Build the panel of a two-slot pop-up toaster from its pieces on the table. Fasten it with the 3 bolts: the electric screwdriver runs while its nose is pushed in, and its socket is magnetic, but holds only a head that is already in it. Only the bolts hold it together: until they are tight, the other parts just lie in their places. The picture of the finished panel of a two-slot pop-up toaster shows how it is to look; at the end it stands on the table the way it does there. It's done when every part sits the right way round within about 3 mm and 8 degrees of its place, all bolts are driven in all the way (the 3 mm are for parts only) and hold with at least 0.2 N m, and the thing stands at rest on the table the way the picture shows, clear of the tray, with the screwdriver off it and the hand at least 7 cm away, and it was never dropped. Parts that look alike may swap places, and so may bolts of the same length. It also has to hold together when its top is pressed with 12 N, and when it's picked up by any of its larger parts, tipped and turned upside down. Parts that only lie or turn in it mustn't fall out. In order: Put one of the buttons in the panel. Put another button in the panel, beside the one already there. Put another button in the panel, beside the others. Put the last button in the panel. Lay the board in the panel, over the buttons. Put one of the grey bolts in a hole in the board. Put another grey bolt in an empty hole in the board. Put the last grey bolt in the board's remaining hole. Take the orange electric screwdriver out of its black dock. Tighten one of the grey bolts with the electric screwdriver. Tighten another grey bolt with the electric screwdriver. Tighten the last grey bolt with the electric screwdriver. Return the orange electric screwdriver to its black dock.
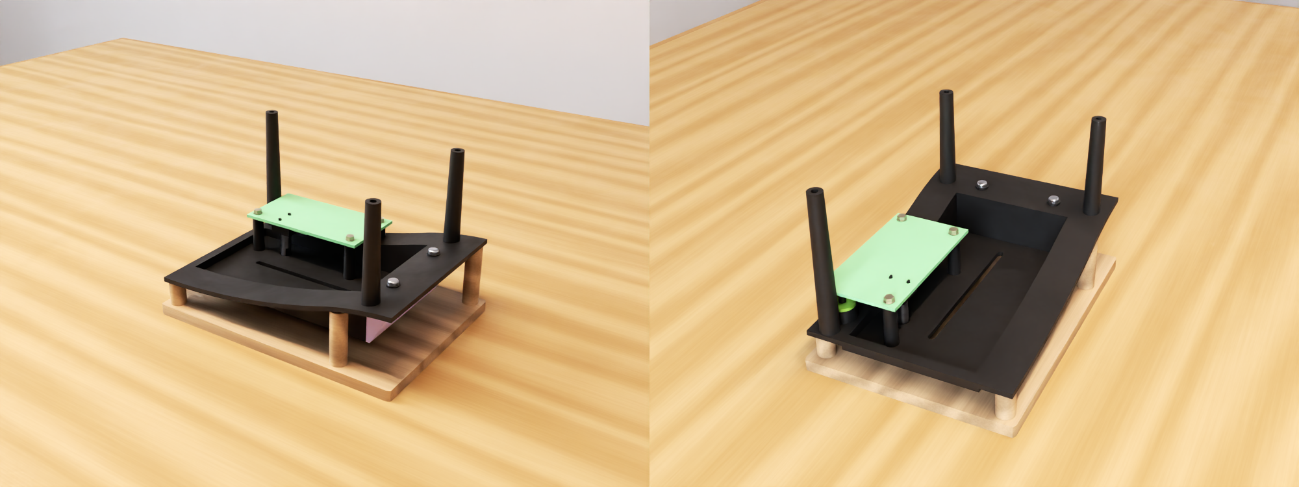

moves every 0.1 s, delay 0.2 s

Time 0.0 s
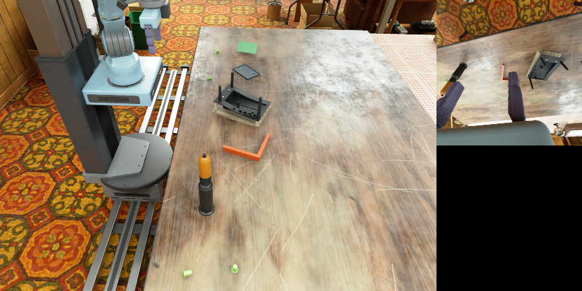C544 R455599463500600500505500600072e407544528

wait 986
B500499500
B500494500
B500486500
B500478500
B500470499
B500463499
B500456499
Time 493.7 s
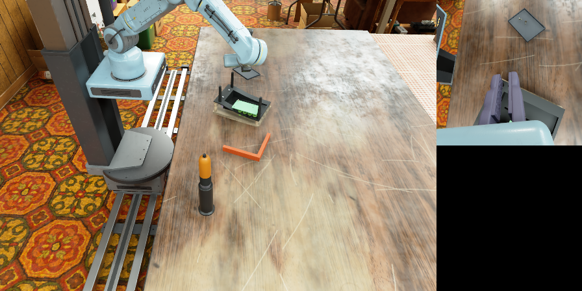C544 R522647523486569571598498521010e468579530

R505499543482476493500
R505500543483477491500
R503503543484477490500
R502508544484477489500
R501513543486477487500
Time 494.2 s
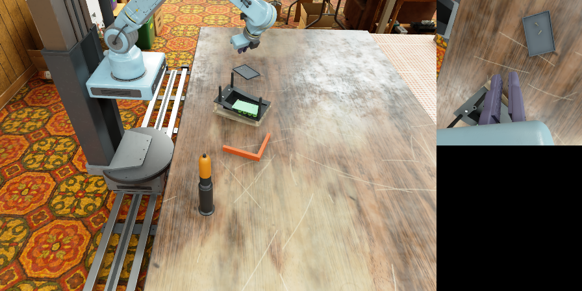C544 R524647547474590535579498562010e466569554

R501518541487477486500
R502521538489479485500
R504523539490479485500
R503528536492480485500
R502531531494484487500
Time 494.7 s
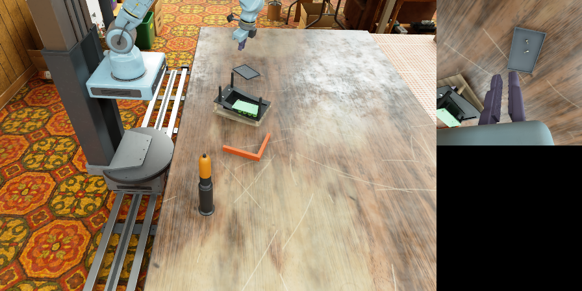C544 R525658569492600505546499589010e460563572

R501531519496490491500
R501530509498495496500
R500524502
R500516500
R500508499
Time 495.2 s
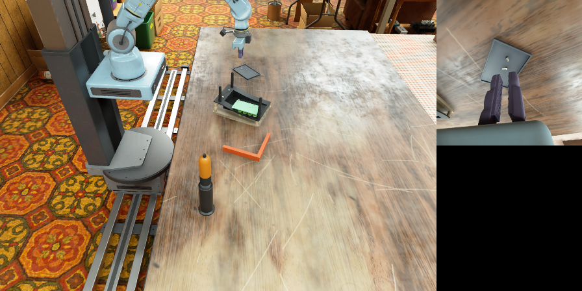C544 R525673579505600498529500596010e463567579

R500503499
hold
R500500500
hold
hold
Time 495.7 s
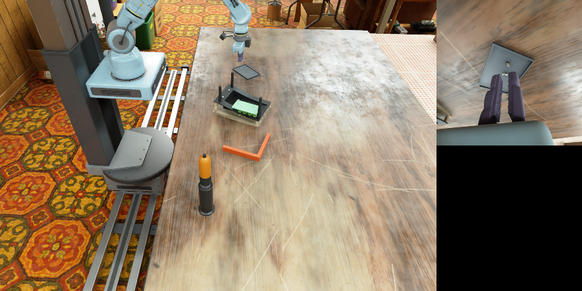C544 R525676578505600498530500595010e464568579

hold
hold
hold
hold
hold
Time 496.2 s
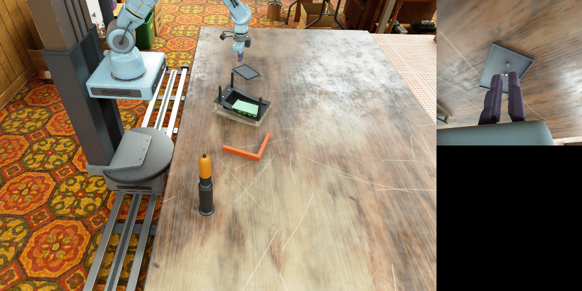C544 R525676578505600498530500595010e464568579

hold
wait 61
R500503500
R500507500500499500500
R501514500500497500500
R502521499500496500500
